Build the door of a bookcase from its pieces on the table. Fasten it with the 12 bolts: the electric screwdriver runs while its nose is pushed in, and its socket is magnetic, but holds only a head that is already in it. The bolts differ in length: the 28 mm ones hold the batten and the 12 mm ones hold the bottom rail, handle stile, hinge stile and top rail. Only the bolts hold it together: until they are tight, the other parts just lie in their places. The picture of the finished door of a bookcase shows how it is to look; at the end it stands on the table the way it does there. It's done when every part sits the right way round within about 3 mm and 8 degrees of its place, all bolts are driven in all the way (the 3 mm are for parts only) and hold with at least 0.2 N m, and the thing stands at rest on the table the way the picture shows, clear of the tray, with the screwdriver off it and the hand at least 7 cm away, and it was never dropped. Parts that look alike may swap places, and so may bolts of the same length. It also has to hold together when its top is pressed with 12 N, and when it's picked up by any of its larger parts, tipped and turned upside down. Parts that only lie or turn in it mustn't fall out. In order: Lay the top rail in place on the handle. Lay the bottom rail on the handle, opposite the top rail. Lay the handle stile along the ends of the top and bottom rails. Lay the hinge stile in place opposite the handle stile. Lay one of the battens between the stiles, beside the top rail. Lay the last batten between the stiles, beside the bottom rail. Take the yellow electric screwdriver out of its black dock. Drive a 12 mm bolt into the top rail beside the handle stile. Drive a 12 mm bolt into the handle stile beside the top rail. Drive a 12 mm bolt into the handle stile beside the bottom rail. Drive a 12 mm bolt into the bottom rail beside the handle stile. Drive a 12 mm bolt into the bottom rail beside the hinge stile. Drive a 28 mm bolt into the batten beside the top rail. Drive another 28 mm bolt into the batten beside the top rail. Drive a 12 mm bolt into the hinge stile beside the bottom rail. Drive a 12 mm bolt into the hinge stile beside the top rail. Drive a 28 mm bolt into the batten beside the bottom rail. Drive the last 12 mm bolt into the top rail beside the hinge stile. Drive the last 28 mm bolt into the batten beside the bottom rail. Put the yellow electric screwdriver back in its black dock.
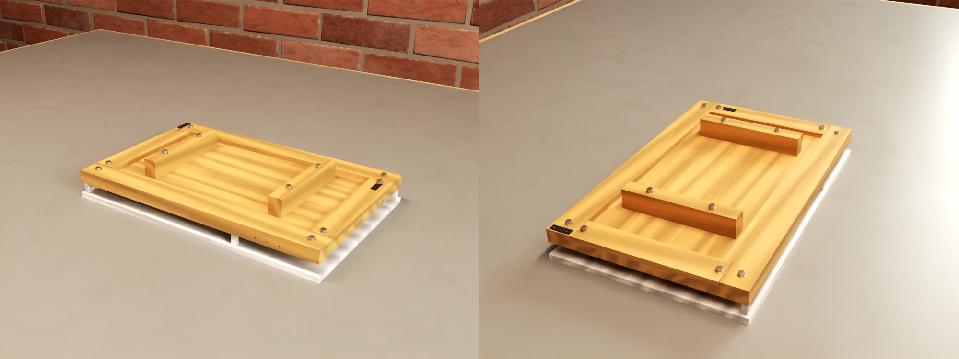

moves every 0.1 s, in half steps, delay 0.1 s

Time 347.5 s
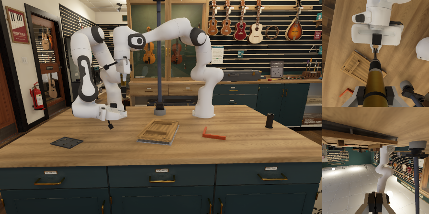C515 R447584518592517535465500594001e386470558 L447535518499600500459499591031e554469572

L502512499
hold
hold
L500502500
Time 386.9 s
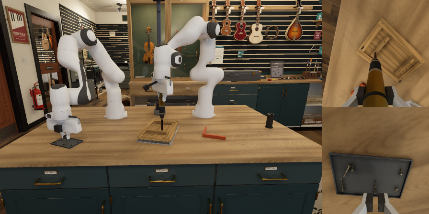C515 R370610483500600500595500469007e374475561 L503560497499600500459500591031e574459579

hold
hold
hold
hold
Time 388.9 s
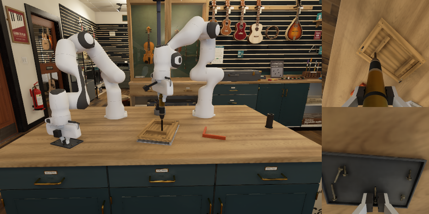C515 R369617481500600500595500469007e371480556 L503560497499600500459500591031e574459579

R500506500
hold
L500510500
hold
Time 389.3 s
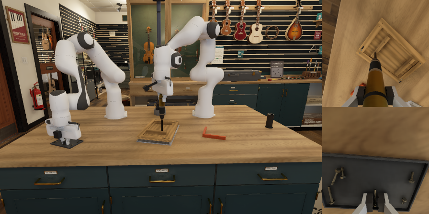C515 R369617481500600500595500469007e371480556 L503560497499600500459500591031e574459578

hold
hold
L503510501
hold
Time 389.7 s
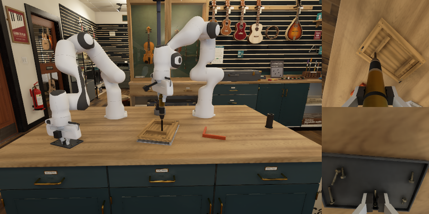C515 R369617481500600500595500469007e371480556 L503561497499600500459500591031e574459578

hold
L500510500
hold
hold
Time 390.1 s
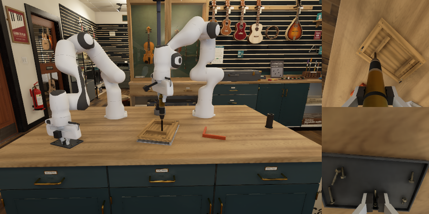C515 R369617481500600500595500469007e371480556 L503561497499600500459500591031e574459578

hold
hold
hold
hold
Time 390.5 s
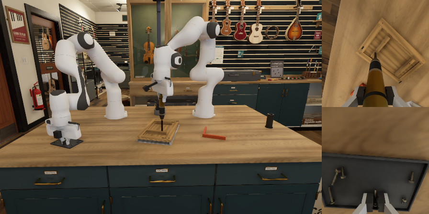C515 R369617481500600500595500469007e371480556 L503561497499600500458500591031e574459578

L501512502
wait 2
R500500500500500500493 L502512499500498500500
L502512499500492500500
L503504501501486502500
L501472502
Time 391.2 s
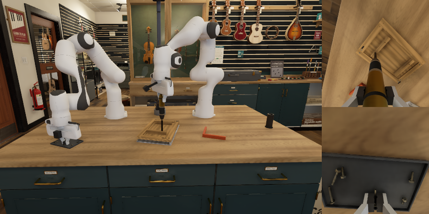C515 R369617481500600500595500469002e371480556 L503560497499600500454500589031e574459579

L501446502500496500500
L500450500
L502472499
L500490500
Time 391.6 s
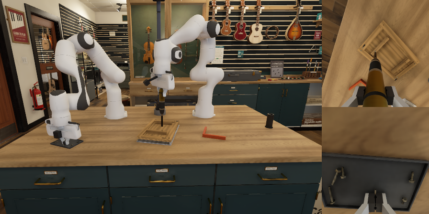C515 R369617481500600500595500469002e371480556 L503552497499600500452500588031e576457582

hold
hold
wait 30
R500498500500502500500 L496496501
R505484503501506497500 L482490508
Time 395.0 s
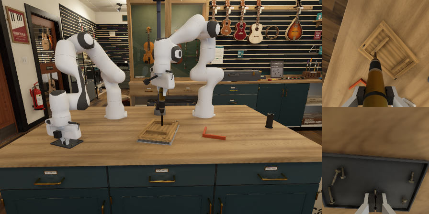C515 R369617481500600500595500468002e371480556 L503552497499600500452500588031e575457582

R513466507502516493500 L463482516500502500500
R528456514508540487500 L439472528
R540456521514564479500 L421464535500504500500
R552462524521578474500 L408458542
